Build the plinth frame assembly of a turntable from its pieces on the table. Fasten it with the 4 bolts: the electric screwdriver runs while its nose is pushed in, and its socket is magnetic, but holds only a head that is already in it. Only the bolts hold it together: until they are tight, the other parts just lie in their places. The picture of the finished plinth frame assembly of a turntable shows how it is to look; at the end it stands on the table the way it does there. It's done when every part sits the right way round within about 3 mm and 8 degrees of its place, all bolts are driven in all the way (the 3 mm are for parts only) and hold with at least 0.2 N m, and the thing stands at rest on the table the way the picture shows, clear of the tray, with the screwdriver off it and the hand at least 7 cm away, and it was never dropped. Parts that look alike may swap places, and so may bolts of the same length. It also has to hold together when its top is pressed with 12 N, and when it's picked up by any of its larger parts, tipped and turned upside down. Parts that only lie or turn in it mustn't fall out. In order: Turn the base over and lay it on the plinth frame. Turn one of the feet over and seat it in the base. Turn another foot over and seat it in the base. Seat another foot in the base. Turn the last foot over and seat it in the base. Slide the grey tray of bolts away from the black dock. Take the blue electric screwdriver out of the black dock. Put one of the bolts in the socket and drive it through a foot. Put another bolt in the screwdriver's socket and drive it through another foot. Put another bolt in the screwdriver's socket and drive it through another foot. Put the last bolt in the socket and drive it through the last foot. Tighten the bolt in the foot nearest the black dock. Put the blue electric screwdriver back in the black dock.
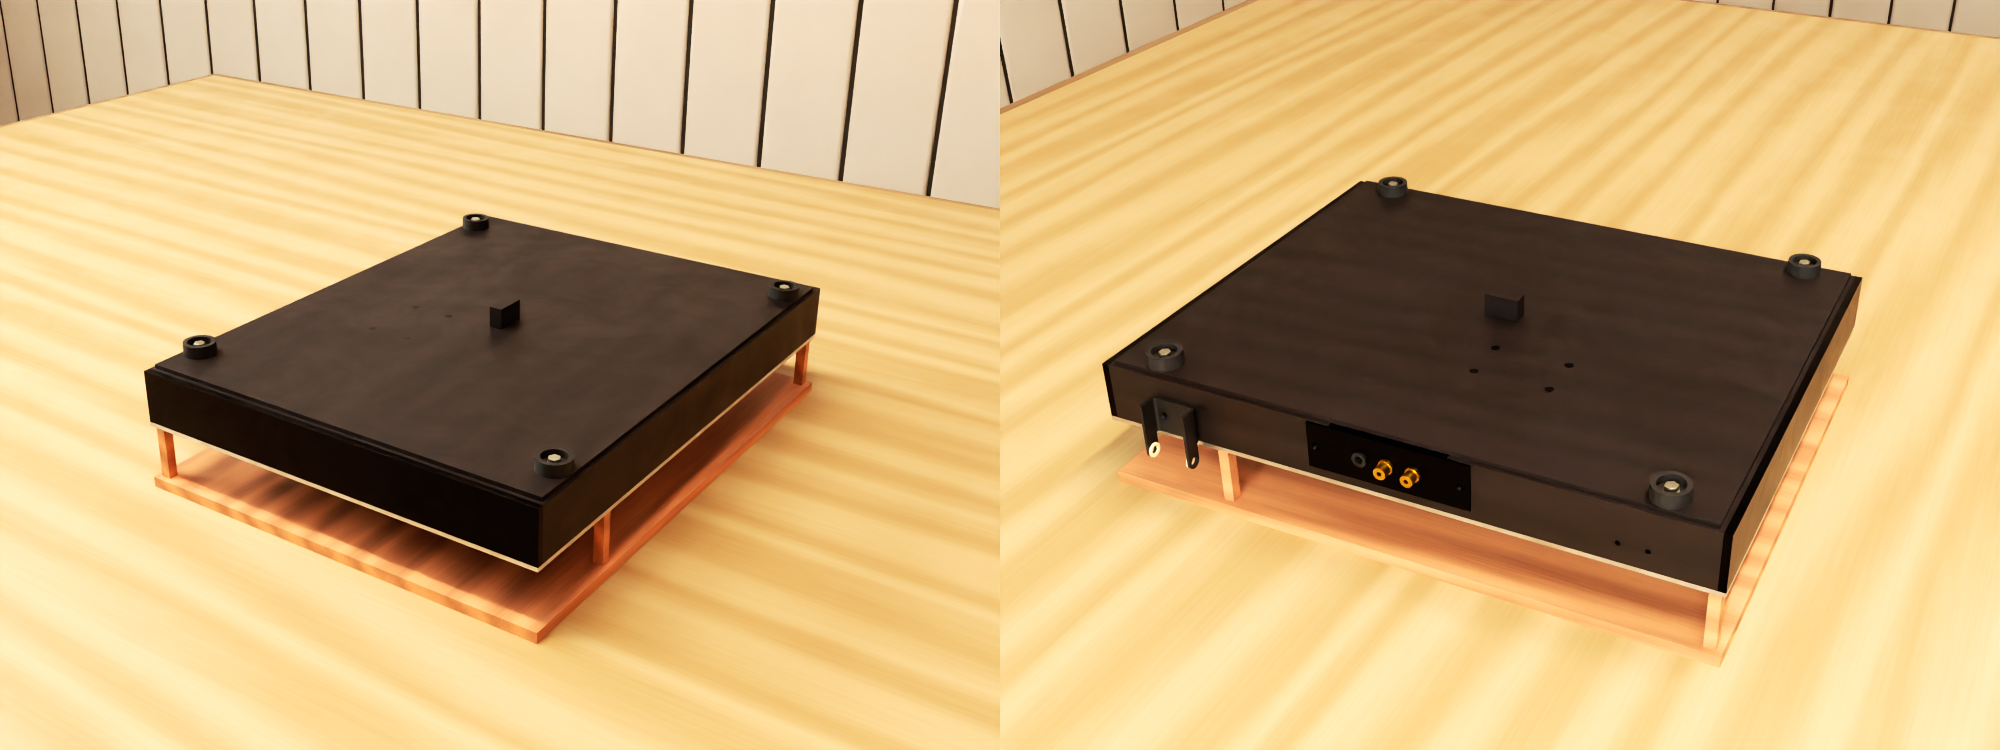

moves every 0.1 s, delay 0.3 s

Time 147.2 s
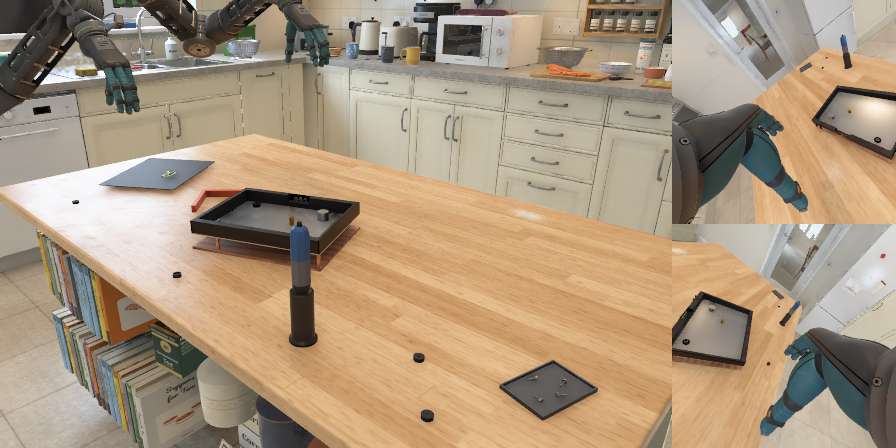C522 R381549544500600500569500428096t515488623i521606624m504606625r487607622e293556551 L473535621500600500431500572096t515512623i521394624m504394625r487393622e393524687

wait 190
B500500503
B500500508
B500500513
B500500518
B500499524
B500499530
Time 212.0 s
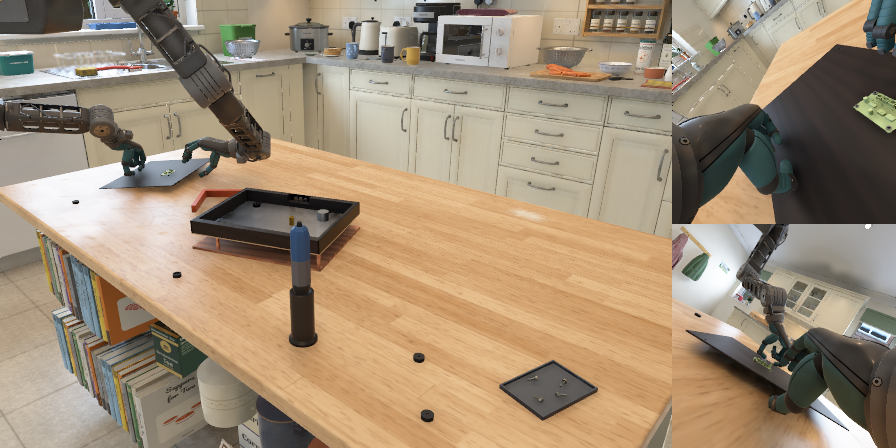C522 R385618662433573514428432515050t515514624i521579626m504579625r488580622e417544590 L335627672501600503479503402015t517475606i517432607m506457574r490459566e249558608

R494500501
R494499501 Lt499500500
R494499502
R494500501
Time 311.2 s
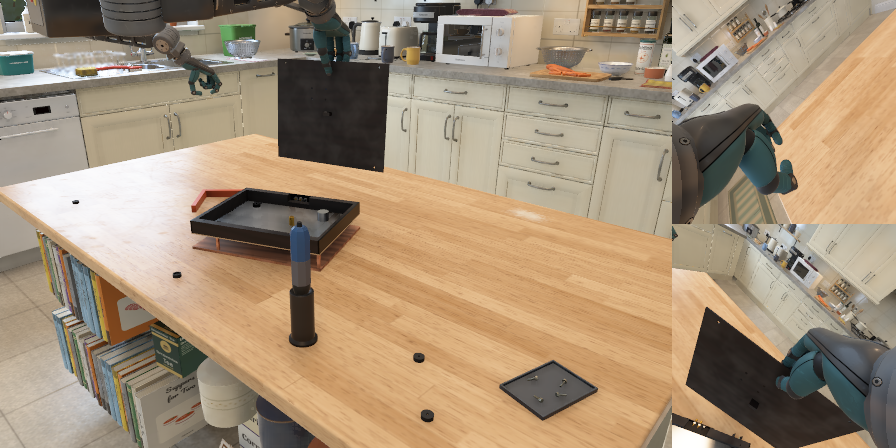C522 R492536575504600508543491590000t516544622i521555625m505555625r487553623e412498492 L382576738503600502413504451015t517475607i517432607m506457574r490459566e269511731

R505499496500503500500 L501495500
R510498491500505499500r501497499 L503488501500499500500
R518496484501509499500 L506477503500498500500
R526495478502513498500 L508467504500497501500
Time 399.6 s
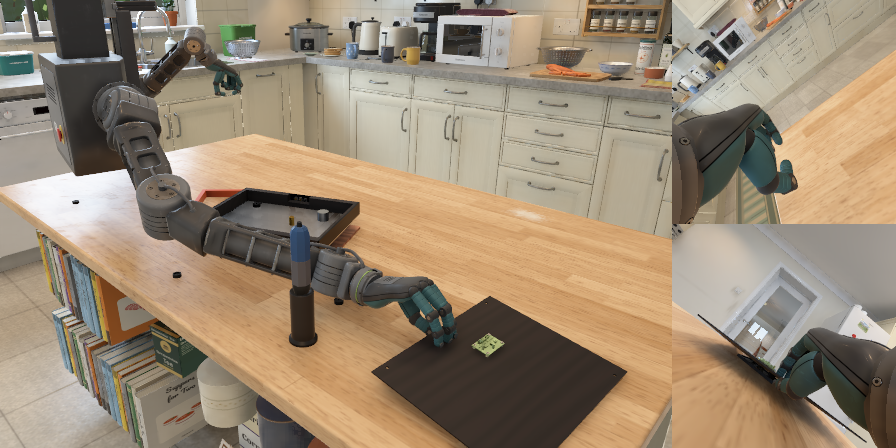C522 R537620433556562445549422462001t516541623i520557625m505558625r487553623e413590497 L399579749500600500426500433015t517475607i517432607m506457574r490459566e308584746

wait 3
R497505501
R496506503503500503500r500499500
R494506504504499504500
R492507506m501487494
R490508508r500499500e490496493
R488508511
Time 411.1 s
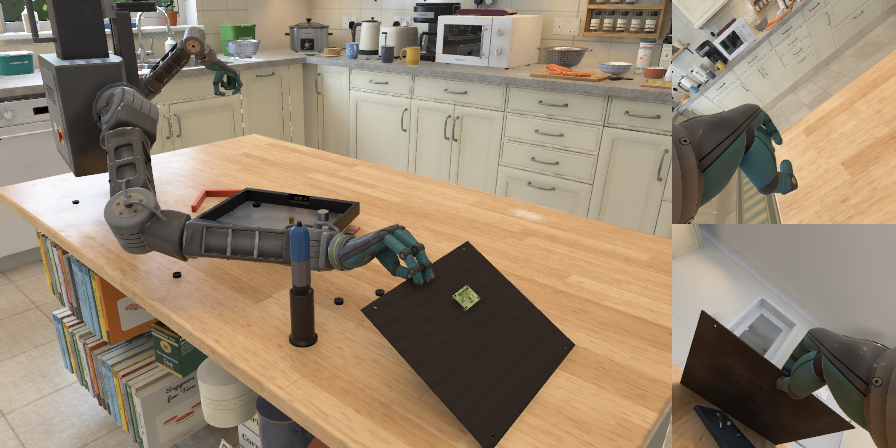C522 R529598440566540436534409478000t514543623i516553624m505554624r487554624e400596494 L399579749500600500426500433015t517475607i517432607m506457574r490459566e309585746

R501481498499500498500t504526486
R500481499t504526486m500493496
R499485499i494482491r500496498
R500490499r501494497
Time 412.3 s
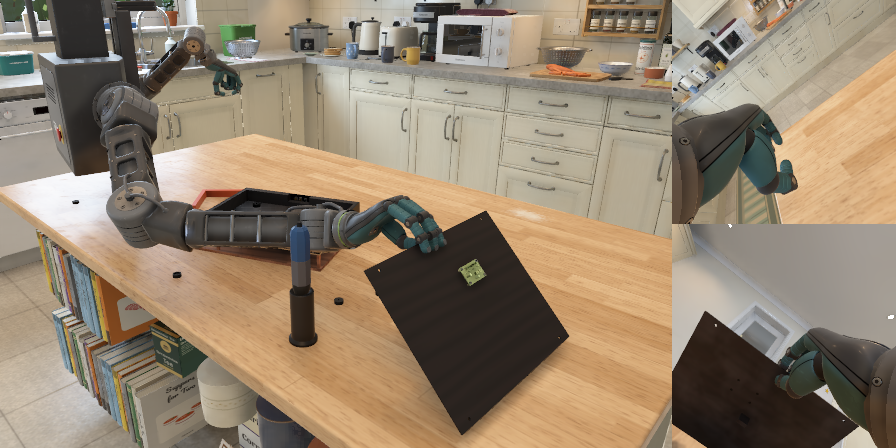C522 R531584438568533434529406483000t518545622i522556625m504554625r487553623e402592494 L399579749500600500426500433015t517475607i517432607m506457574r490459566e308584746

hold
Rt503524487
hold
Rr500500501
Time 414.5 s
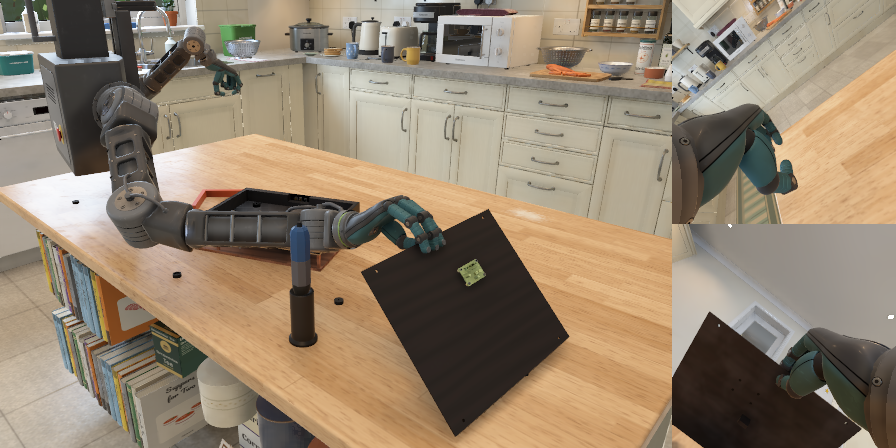C522 R531584438568533434529406482000t517545622i521556625m505555625r487553623e402592494 L399579749500600500426500433015t517475607i517432607m506457574r490459566e308584746

Rt501524487r500498499
hold
hold
hold
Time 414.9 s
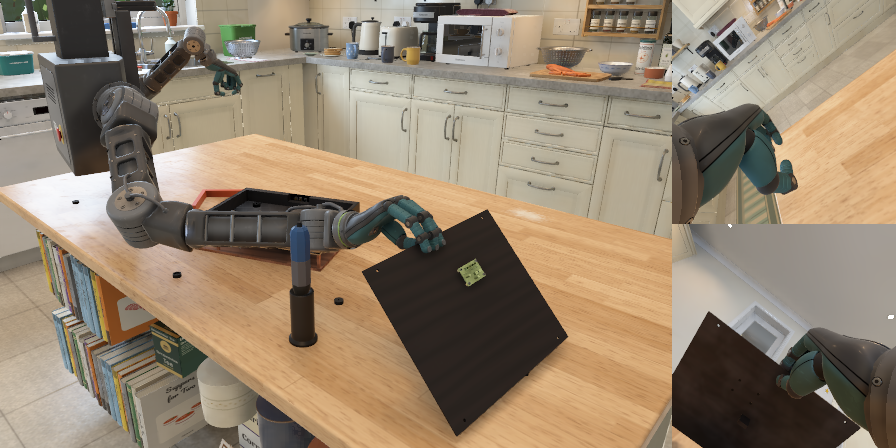C522 R531584438568533434529406482000t517545622i521556625m505555625r487554624e402592494 L399579749500600500426500433015t517475607i517432607m506457574r490459566e308584746

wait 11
Rt500524487
Rr500499500
hold
hold
hold
Rr500499500
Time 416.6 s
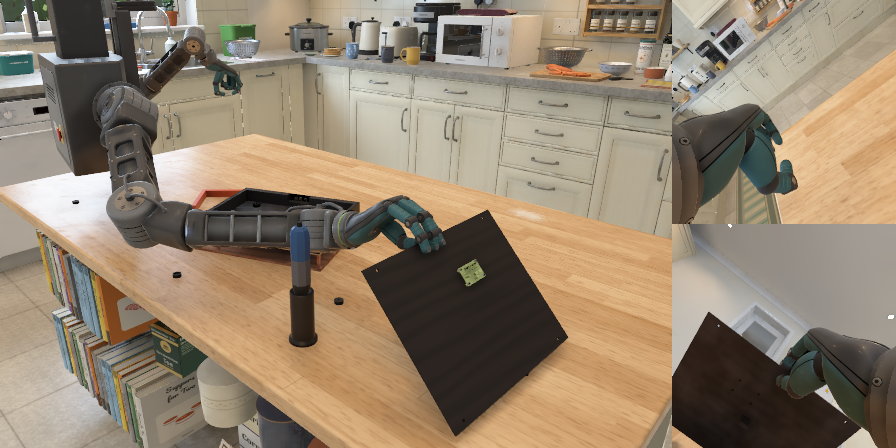C522 R531584438568533434529406482000t516545622i521556625m505555625r487554624e402592494 L399579749500600500426500433015t517475607i517432607m506457574r490459566e308584746

hold
hold
Rr500500499
hold
Rr500499499
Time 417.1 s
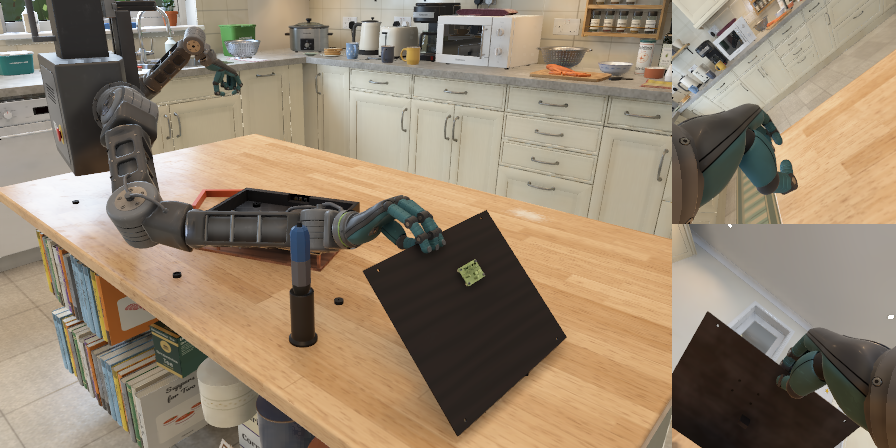C522 R531584438568533434529406482000t516545622i521556625m505555625r486555624e402592494 L399579749500600500426500433015t517475607i517432607m506457574r490459566e308584746

Rr501496499
hold
Rr501497499
Rm500492496r500499500
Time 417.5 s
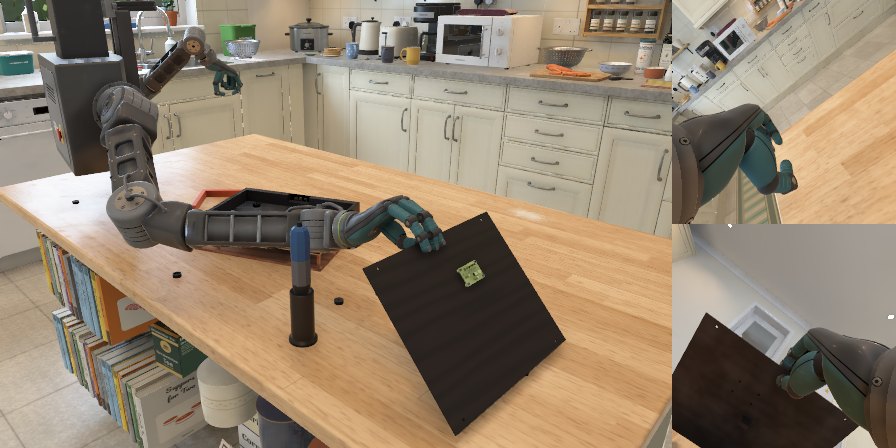C522 R531584438568533434529406482000t516545622i521556625m505555625r486555624e402592494 L399579749500600500426500433015t517475607i517432607m506457574r490459566e308584746

hold
hold
Rm501491495r500500499
hold
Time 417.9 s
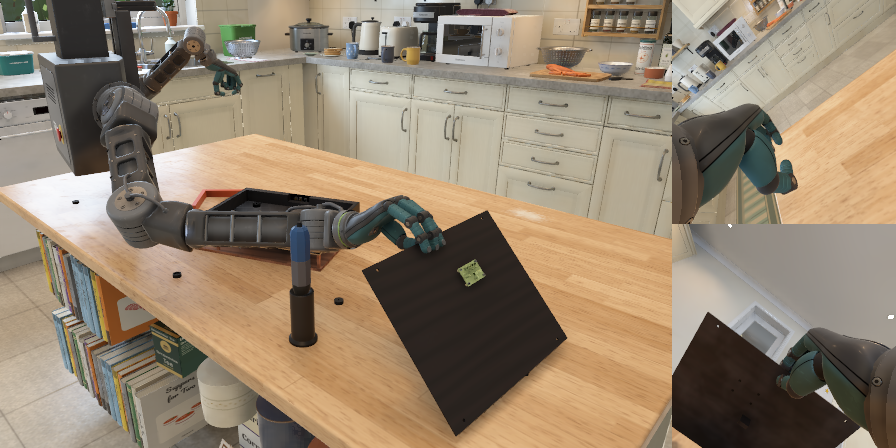C522 R531584438568533434529406482000t516545622i521556625m504555625r487554624e402592494 L399579749500600500426500433015t517475607i517432607m506457574r490459566e308584746

Rt501523488r501499499
Rm500492496r501496499
hold
hold
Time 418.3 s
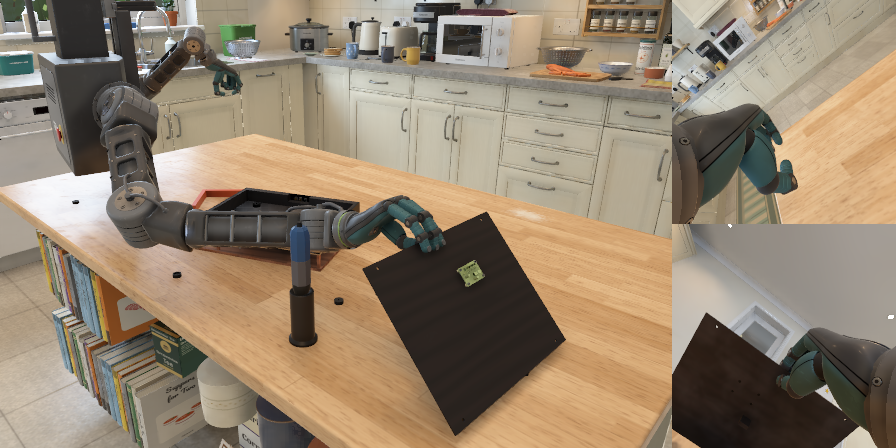C522 R531584438568533434529406482000t516545622i521556625m505555625r486555624e402592494 L399579749500600500426500433015t517475607i517432607m506457574r490459566e308584746

Rr500499500
hold
hold
Rr500499500
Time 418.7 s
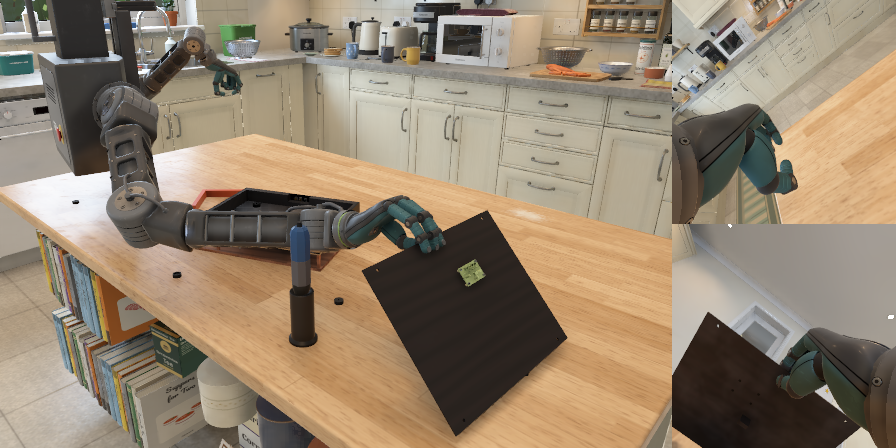C522 R531584438568533434529406482000t516545622i521556625m505555625r487554624e402592494 L399579749500600500426500433015t517475607i517432607m506457574r490459566e308584746

hold
Rr500500499
Rm500491495
Rr500499499
Rr501496499
hold
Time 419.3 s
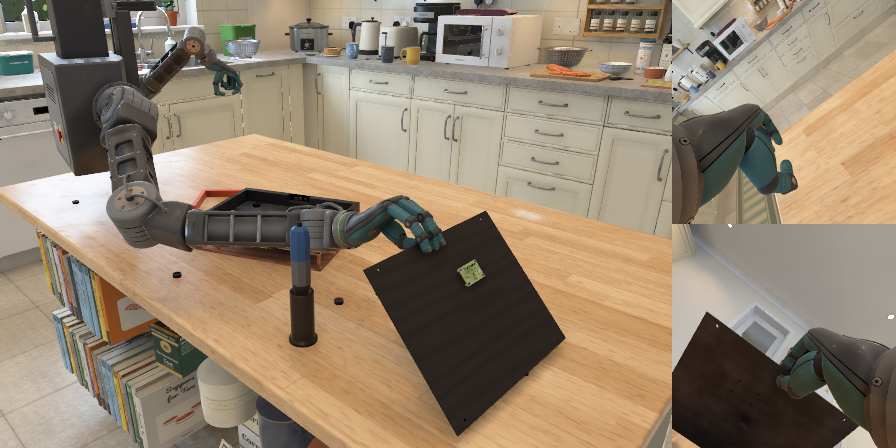C522 R531584438568533434529406482000t516545622i521556625m505555625r487555624e402592494 L399579749500600500426500433015t517475607i517432607m506457574r490459566e308584746

Rr501497499
Rm501491495r500499500
hold
hold
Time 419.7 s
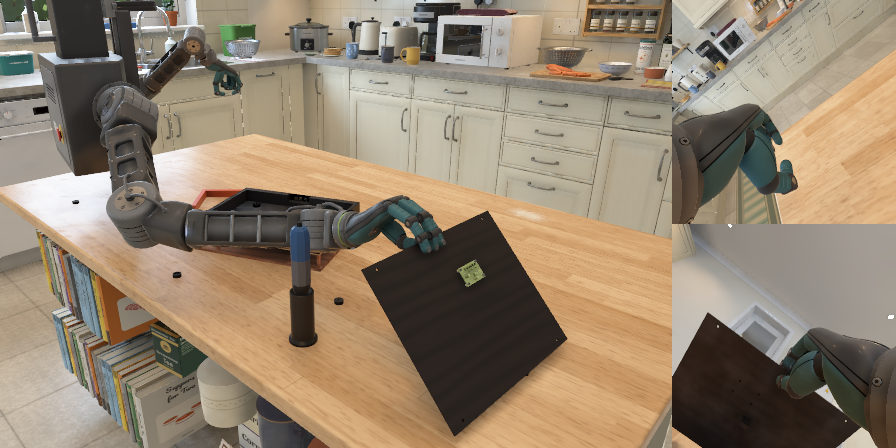C522 R531584438568533434529406482000t516545622i521556625m504555625r487554624e402592494 L399579749500600500426500433015t517475607i517432607m506457574r490459566e308584746

Rr500500499
hold
Rr500499500
Rr501497499
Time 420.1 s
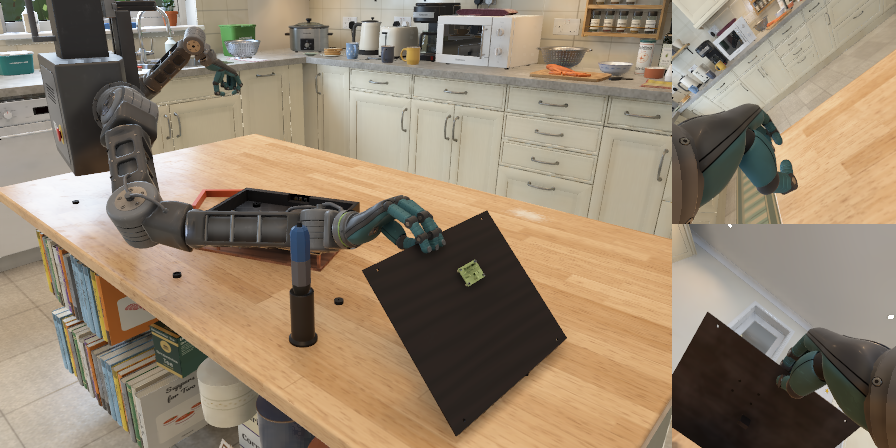C522 R531584438568533434529406482000t516545622i521556625m504555625r487555624e402592494 L399579749500600500426500433015t517475607i517432607m506457574r490459566e308584746

hold
Rr500499500
Rr500498500
Rr500498500
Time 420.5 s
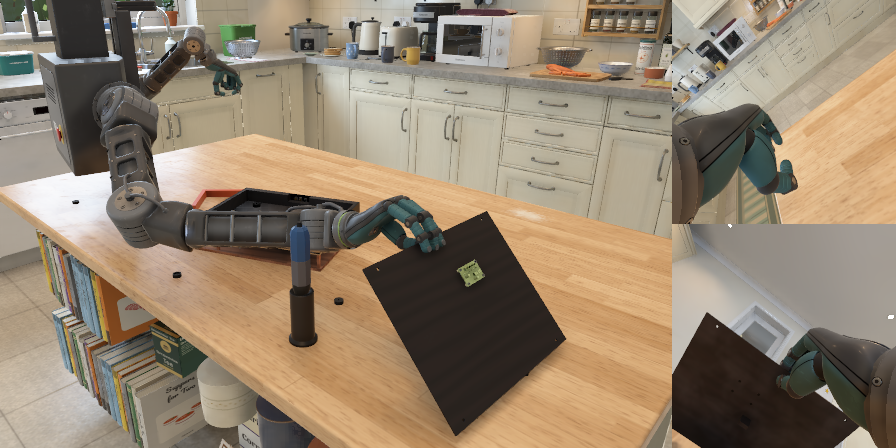C522 R531584438568533434529406482000t516545622i521556625m504555625r487555624e402592494 L399579749500600500426500433015t517475607i517432607m506457574r490459566e308584746

Rr500500499
Rr500502500
Rr500501500
Rr501496499
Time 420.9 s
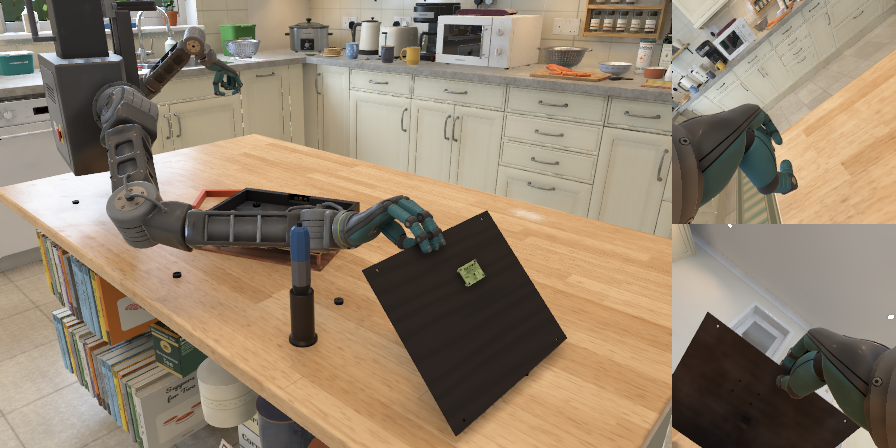C522 R531584438568533434529406482000t516545622i521556625m505555625r487554624e402592494 L399579749500600500426500433015t517475607i517432607m506457574r490459566e308584746

Rt501522489i499480491m500493497r501491496
Ri499479490m500492496r500496499
Rt502523488r499500500
Rm501492496r500504502
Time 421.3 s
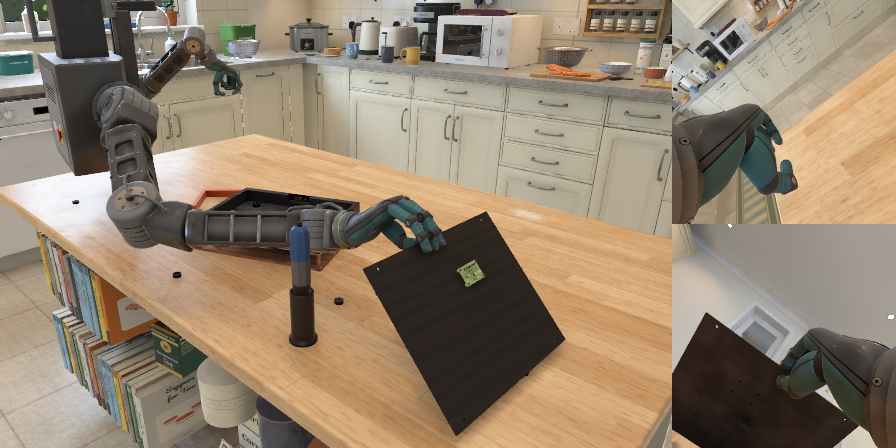C522 R531584438568533434529406482000t516545622i521556625m505555625r487555624e402592494 L399579749500600500426500433015t517475607i517432607m506457574r490459566e308584746

Rr500504501
Rt502522489i503481492m501494497r501496498
Rm500494497r501494497
Ri500479490m500492496r500497499
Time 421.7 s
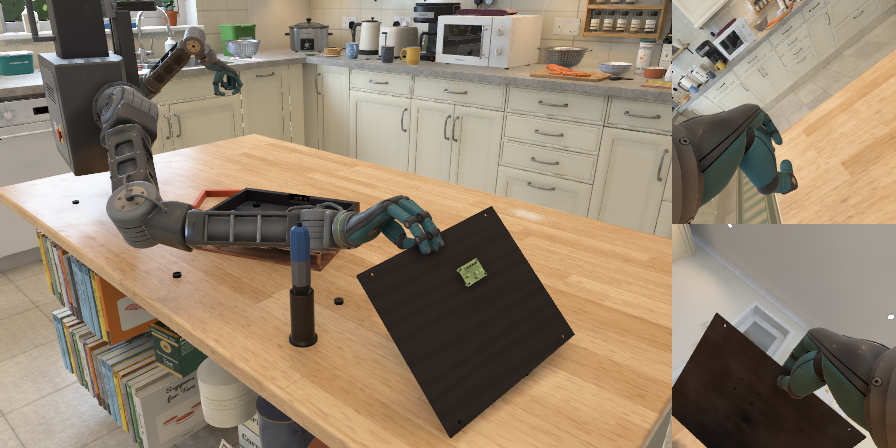C522 R531584438568533434529406482000t515545622i517556625m504554625r486553623e402592494 L399579749500600500426500433015t517475607i517432607m506457574r490459566e308584746

Rt501523488i494479490
hold
Rr501499499
hold
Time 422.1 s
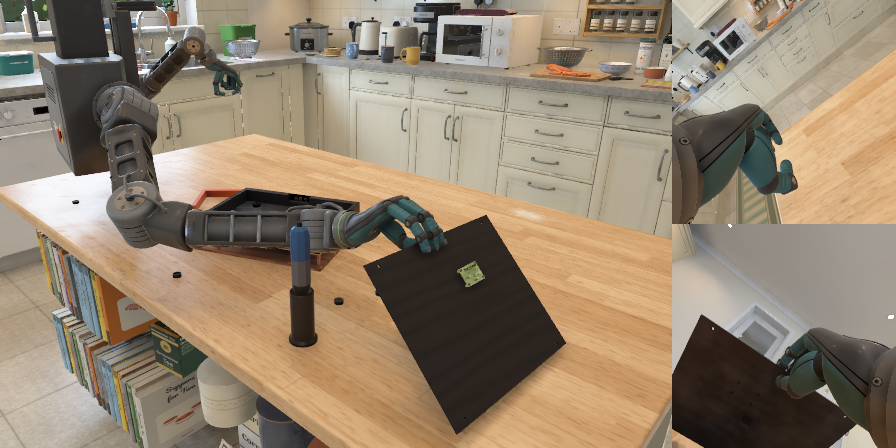C522 R531584438568533434529406482000t517545622i524556625m505555625r487554623e402592494 L399579749500600500426500433015t517475607i517432607m506457574r490459566e308584746

Rr501497499
Rr501495498
hold
hold
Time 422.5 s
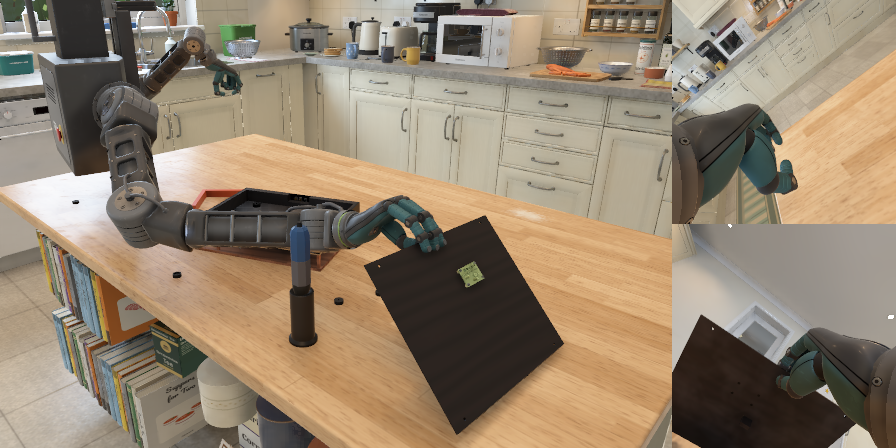C522 R531584438568533434529406482000t516545622i524555625m505555625r487555624e402592494 L399579749500600500426500433015t517475607i517432607m506457574r490459566e308584746

Ri496479489
R500500500499500500500
hold
Ri500480491r500497499
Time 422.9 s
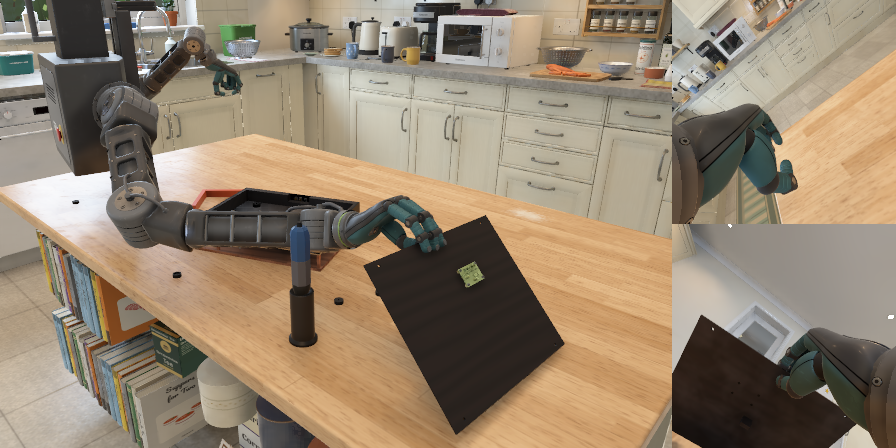C522 R531584438568533434529406482000t516545622i524555625m505555625r487555623e402592494 L399579749500600500426500433015t517475607i517432607m506457574r490459566e308584746

Rt504523488
hold
Ri499479490r500498500
hold
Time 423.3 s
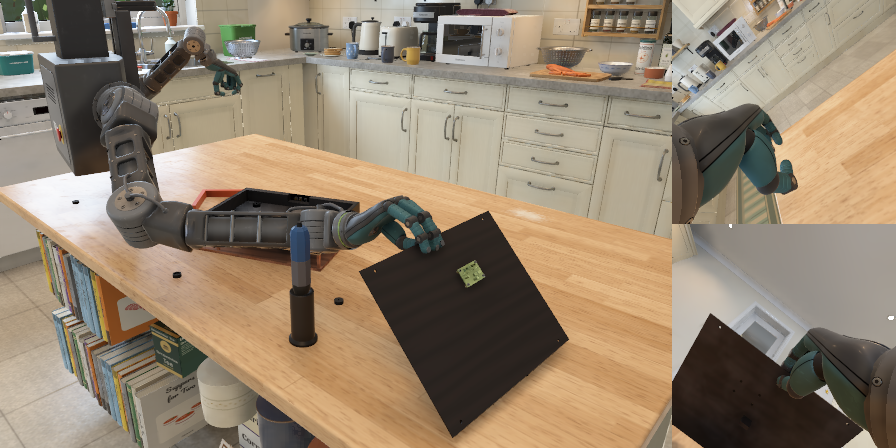C522 R531584438568533434529406483000t515545622i519556625m505555625r487554623e402592494 L399579749500600500426500433015t517475607i517432607m506457574r490459566e308584746

Rr501499500
Rm500492495r500501500
hold
Rr500499499
